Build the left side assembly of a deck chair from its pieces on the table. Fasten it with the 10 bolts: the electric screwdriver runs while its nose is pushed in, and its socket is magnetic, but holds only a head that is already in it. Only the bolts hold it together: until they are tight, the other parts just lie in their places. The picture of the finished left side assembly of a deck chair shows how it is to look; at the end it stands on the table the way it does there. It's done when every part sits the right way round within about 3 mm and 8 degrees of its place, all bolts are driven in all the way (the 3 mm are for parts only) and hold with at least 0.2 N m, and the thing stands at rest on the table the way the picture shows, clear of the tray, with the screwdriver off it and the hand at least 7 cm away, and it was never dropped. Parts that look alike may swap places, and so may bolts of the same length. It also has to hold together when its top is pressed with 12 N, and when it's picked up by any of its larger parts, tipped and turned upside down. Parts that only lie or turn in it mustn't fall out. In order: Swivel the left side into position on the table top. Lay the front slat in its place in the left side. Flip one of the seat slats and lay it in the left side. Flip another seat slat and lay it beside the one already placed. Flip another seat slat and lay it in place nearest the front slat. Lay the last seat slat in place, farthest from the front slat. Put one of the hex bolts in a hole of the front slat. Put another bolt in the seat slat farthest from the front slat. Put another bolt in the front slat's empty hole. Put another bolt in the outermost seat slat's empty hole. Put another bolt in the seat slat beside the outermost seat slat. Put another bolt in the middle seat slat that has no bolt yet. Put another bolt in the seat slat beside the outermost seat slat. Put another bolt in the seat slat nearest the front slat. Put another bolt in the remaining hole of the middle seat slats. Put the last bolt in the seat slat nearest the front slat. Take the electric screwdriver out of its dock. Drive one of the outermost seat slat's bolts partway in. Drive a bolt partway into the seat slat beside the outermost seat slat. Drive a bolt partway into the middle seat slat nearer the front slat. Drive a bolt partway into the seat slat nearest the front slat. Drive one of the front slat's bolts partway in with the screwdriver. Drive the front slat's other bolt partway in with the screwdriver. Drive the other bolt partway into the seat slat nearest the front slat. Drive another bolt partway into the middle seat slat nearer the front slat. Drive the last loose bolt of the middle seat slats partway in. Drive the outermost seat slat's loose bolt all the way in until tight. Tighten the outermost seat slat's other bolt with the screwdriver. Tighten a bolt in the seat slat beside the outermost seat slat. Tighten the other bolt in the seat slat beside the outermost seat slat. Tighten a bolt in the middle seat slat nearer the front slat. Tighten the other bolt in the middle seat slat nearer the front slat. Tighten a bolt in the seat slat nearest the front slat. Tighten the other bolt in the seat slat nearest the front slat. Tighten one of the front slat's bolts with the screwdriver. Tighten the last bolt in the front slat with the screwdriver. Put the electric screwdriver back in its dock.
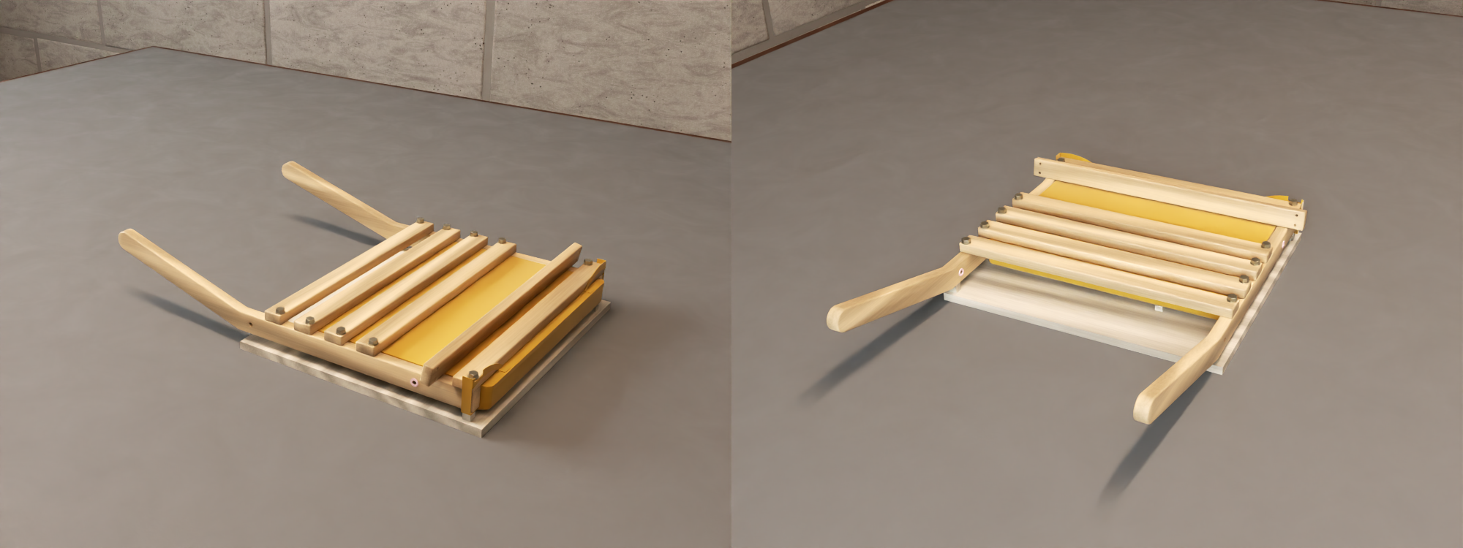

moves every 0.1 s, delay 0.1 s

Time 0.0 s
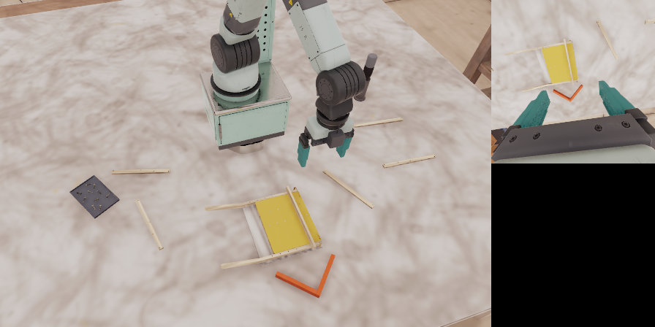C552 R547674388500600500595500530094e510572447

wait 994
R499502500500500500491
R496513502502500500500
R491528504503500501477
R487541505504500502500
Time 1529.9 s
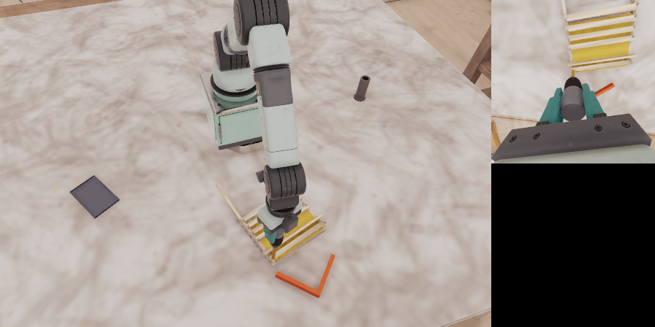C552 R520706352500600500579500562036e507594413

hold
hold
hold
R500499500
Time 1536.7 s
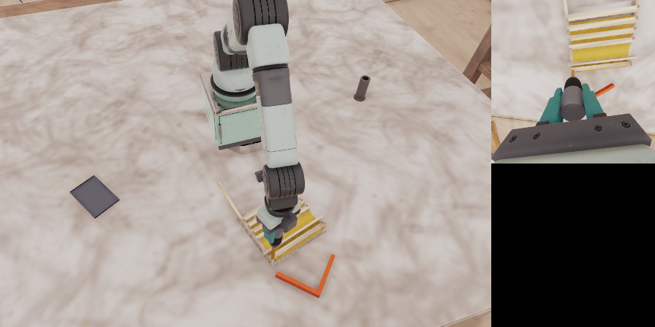C552 R519706352500600500579500562036e507594413

hold
hold
hold
hold
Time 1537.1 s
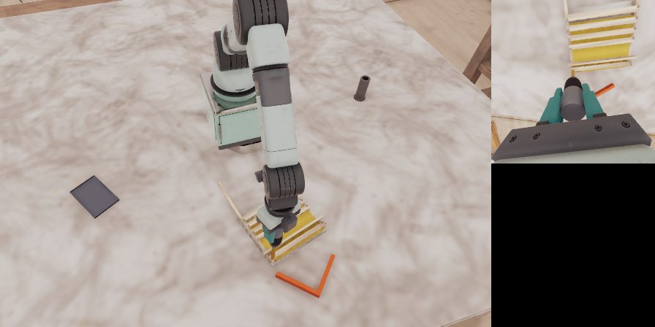C552 R519706352500600500579500562036e507594413

hold
hold
hold
hold
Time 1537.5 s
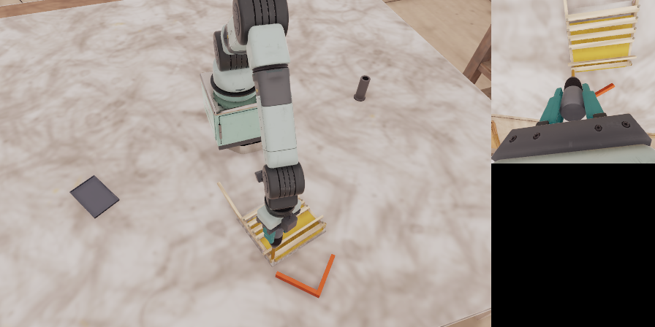C552 R519706352500600500579500562036e507594413

hold
hold
hold
hold
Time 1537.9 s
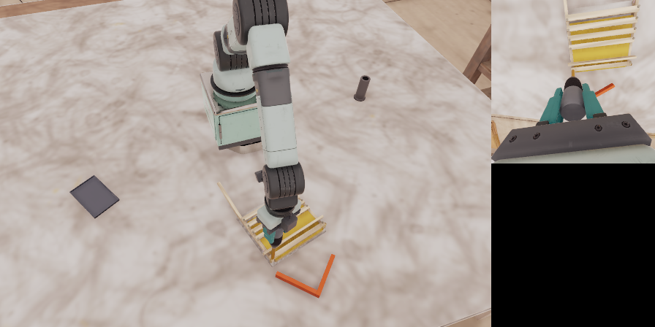C552 R519706352500600500579500562036e507594413

hold
hold
hold
hold
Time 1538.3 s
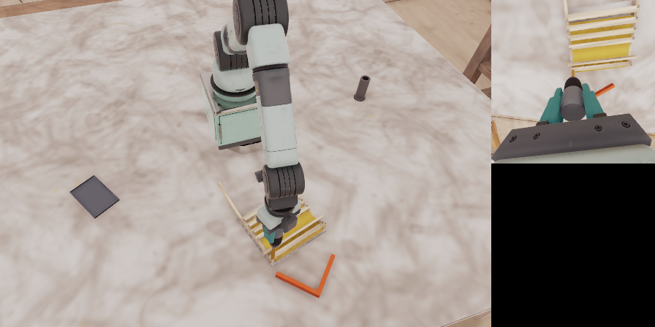C552 R519706352500600500579500562036e507594413

hold
hold
hold
hold
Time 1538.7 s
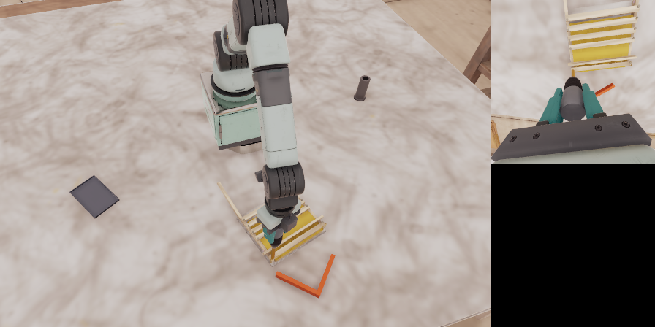C552 R519706352500600500579500562036e507594413

hold
hold
hold
hold
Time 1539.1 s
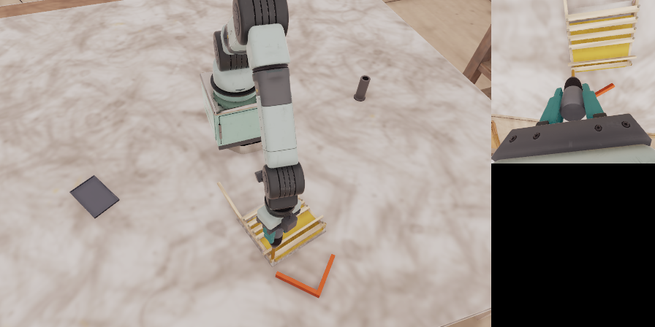C552 R519706352500600500579500562036e507594413

hold
hold
hold
hold
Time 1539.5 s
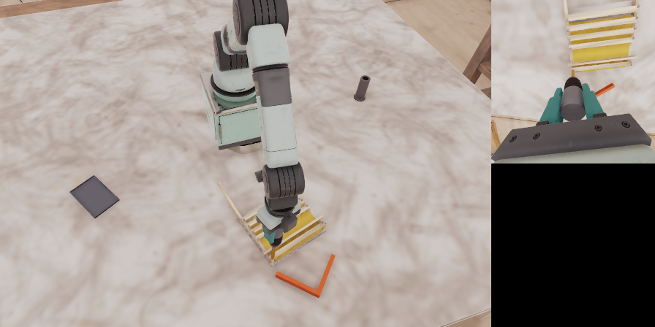C552 R519706352500600500579500562036e507594413

hold
hold
hold
hold
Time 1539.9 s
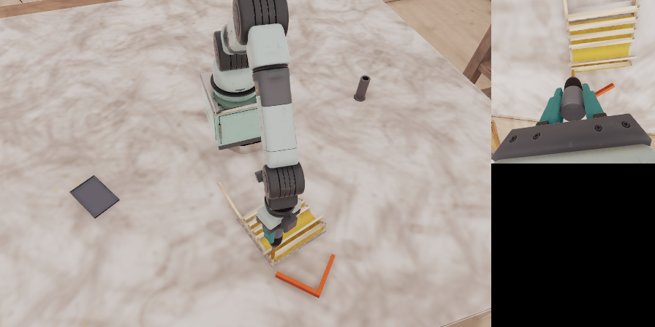C552 R519706352500600500579500562036e507594413

hold
hold
hold
hold
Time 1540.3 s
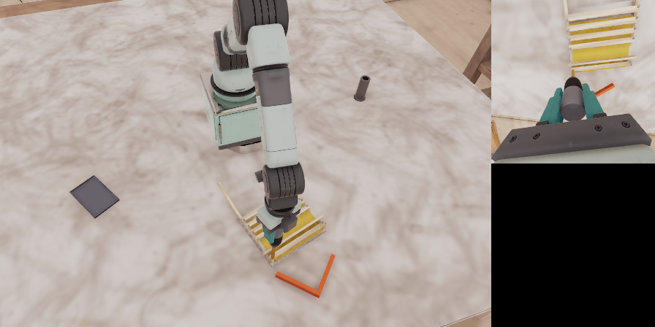C552 R519706352500600500579500562036e507594413

hold
hold
hold
hold
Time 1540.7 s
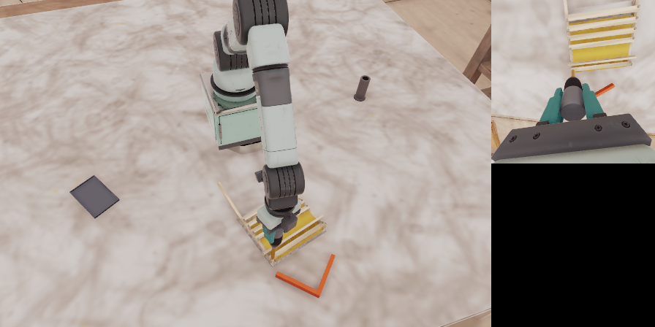C552 R519706352500600500579500562036e507594413

hold
hold
hold
hold
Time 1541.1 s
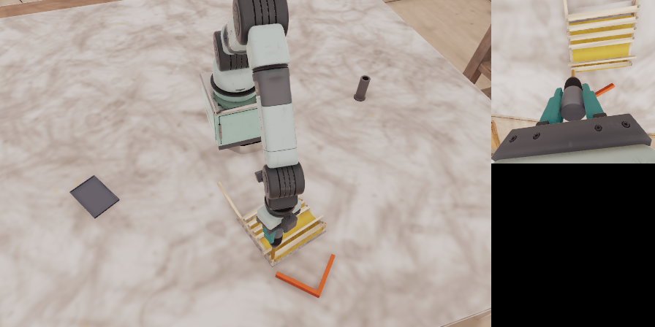C552 R519706352500600500579500562036e507594413

hold
hold
hold
hold
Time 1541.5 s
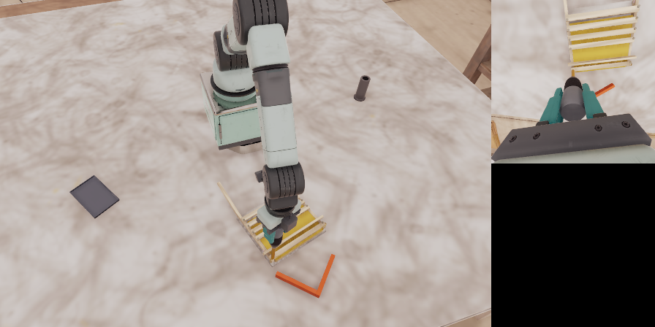C552 R519706352500600500579500562036e507594413

hold
hold
hold
hold
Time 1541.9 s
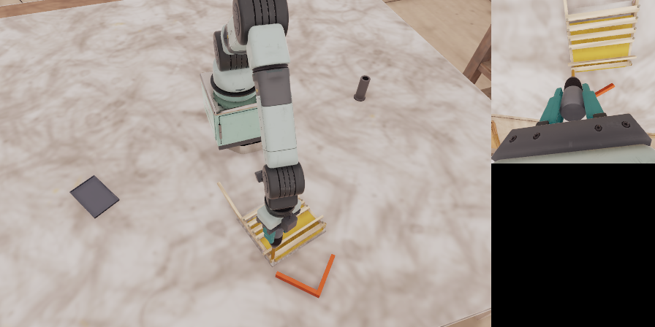C552 R519706352500600500579500562036e507594413

hold
hold
hold
hold
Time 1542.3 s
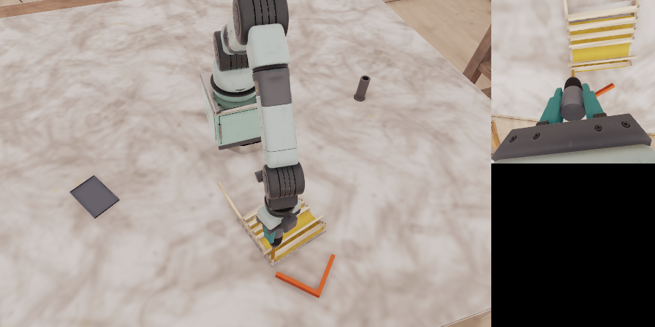C552 R519706352500600500579500562036e507594413

hold
hold
hold
hold
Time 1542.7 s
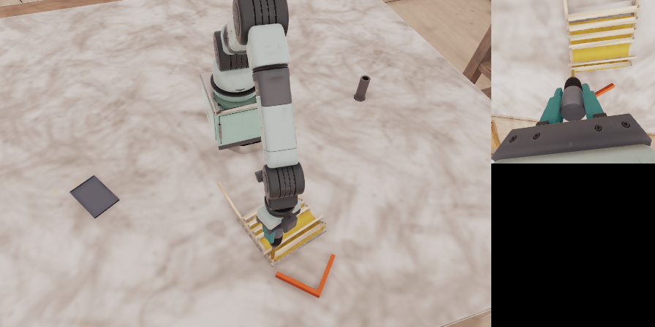C552 R519706352500600500579500562036e507594413

hold
hold
hold
hold
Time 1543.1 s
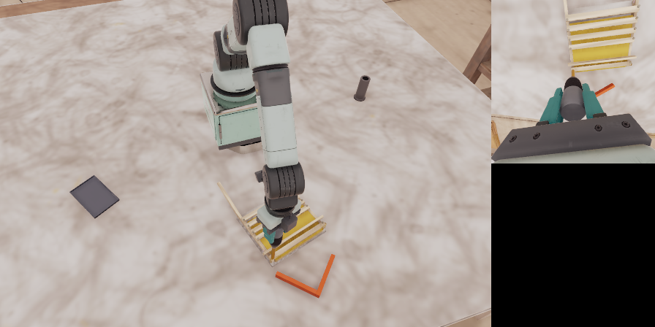C552 R519706352500600500579500562036e507594413

hold
hold
hold
hold
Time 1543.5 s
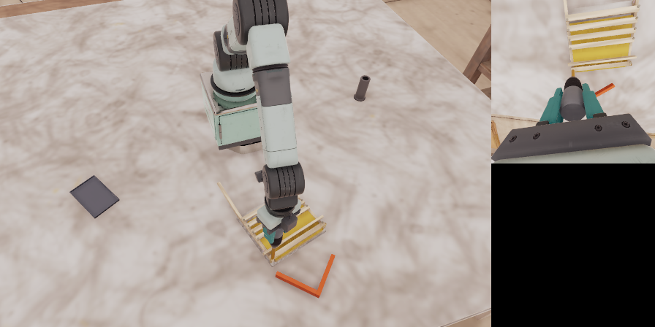C552 R519706352500600500579500562036e507594413

hold
hold
hold
R501497500
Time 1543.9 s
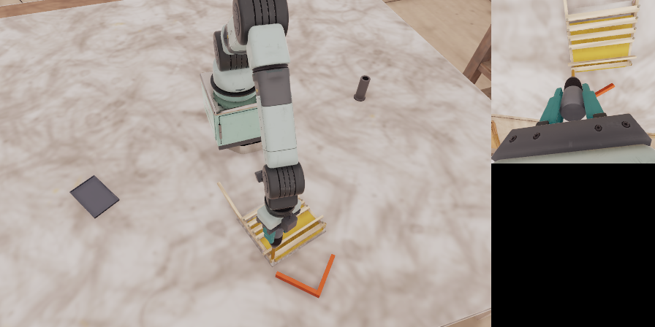C552 R519706352500600500579500562036e507594413

R503496502498500502500
R507497505496500506500
R511498507494500508500
R511499507495500508500
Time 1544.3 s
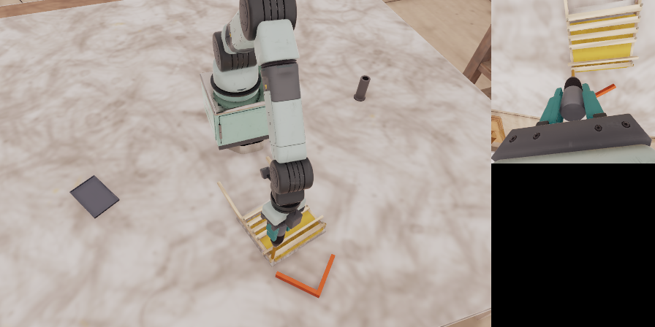C552 R521706354494600496578508562036e510593415

R510499506496500507500
R508499505496500506500
R508499505497500505500
R507499504497500505500
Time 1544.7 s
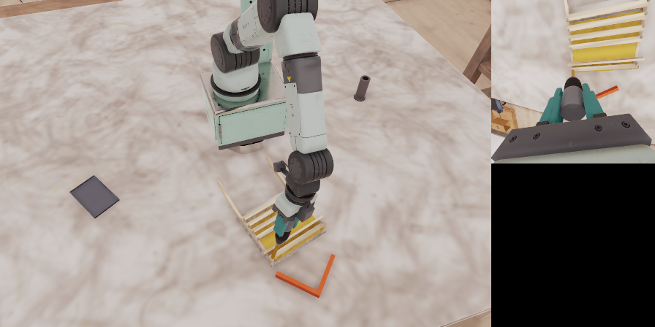C552 R526706356483598488577521560036e522592421

R507500505497500505500
R506501505497500505500
R506502505497500505500
R506502505497500505500
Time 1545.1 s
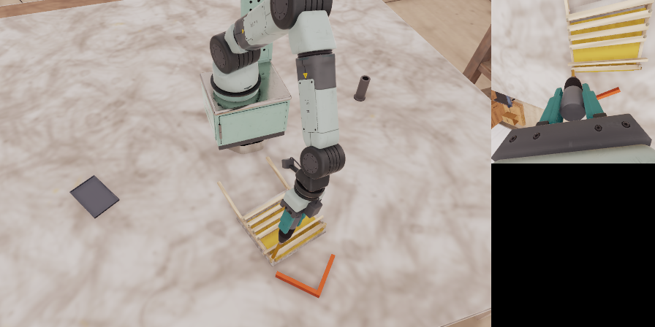C552 R528707358476596483575529559036e528592424

R507501504497500505500
R506501504497500505500
R505501504498500505500
hold
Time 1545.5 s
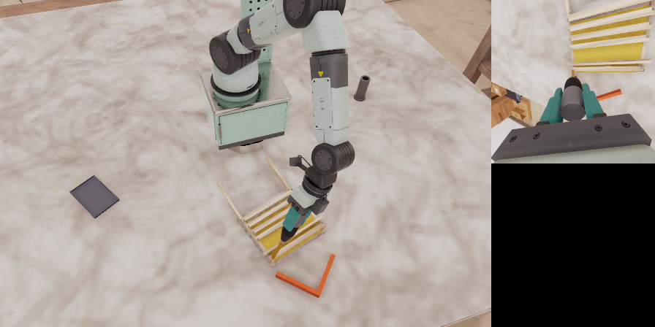C552 R531708360468592478572538558036e537595428

R502498501
R502493501500501499500
R506488504501502497500
R512486509503503493500
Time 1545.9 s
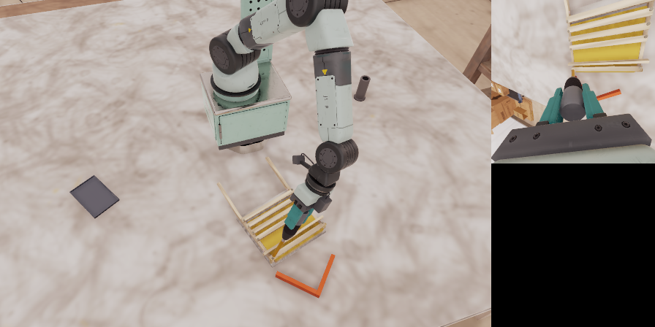C552 R532706361469593479573538557036e537594428

R520488513505504490500
R525490516506504489500
R527493518506503490500
R528495518505501491500
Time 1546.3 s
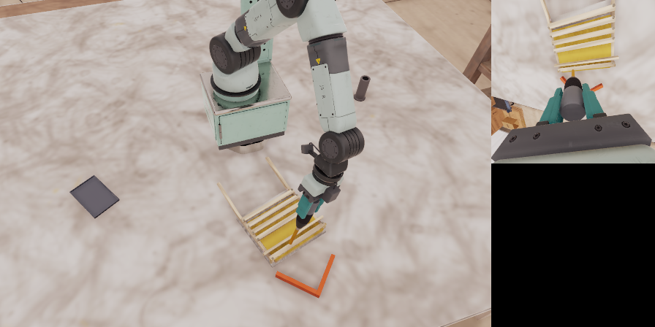C552 R541701367482598488581522555036e531589430

R529498519506500491500
R528500518506500491500
R526500516505500492500
R523500515504500494500
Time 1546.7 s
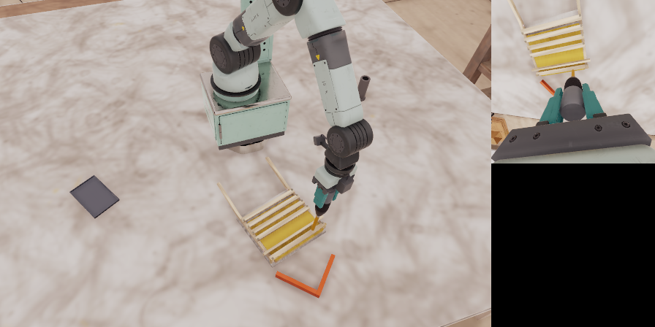C552 R554701375495600496583506556036e528587430

R517500511503500496500
hold
R502499501
R500499500500500499500
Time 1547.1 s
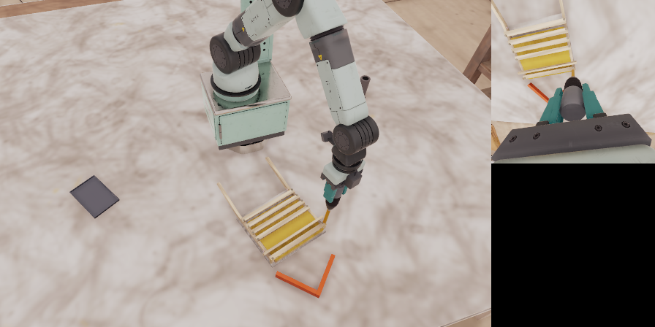C552 R559701379500600500583500556036e528587430

hold
hold
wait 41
R500501502
R499505505
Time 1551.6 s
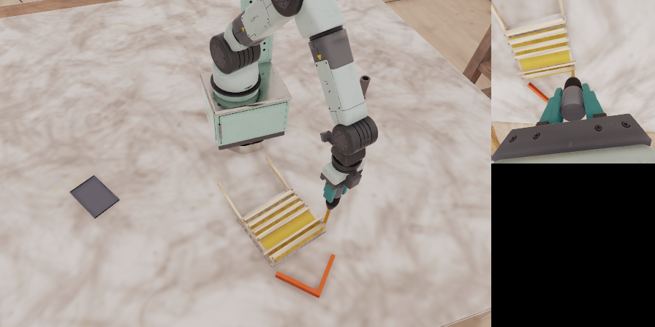C552 R559701379501600500583500556036e527587430

R498507505
R498506503
R499504501
R499503500
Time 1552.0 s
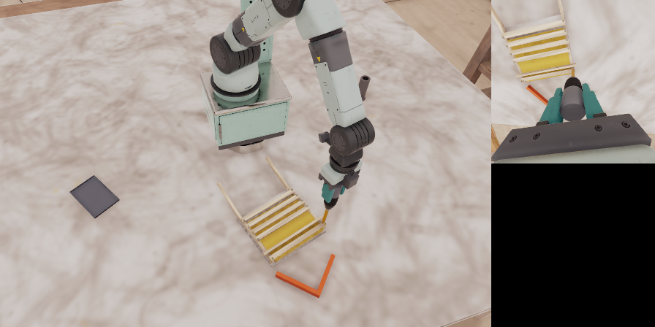C552 R559704380501600500583500556036e528588429

R500502500
hold
R501503501
R502507502
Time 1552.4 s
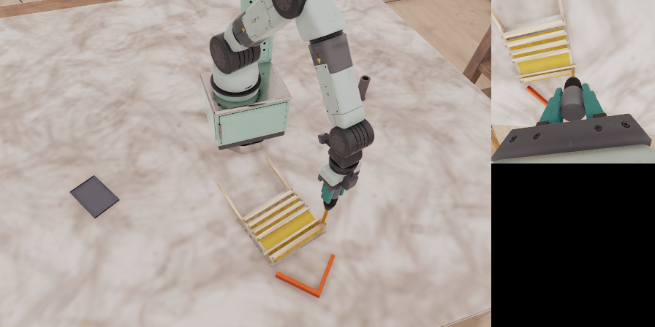C552 R559705380500600500583500556036e528588429

hold
R499499500
R498497500
R499499501
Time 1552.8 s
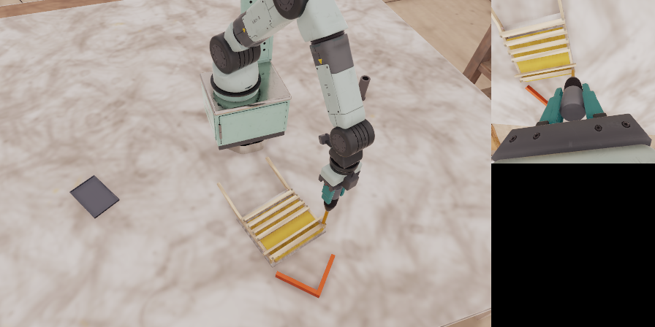C552 R559705380500600499583500556036e528588429

hold
hold
hold
hold
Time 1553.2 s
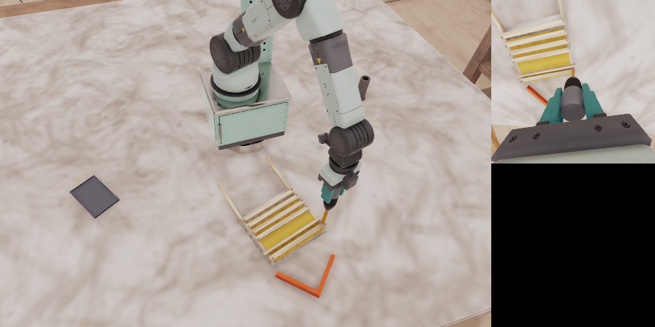C552 R559705381500600500583500556036e528588429

hold
hold
hold
hold
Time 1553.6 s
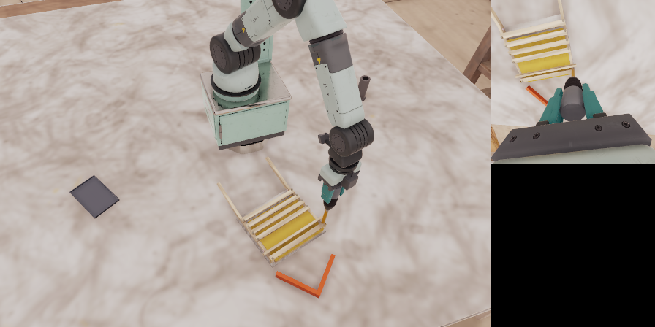C552 R559705381500600500583500556036e528588429

hold
hold
hold
hold
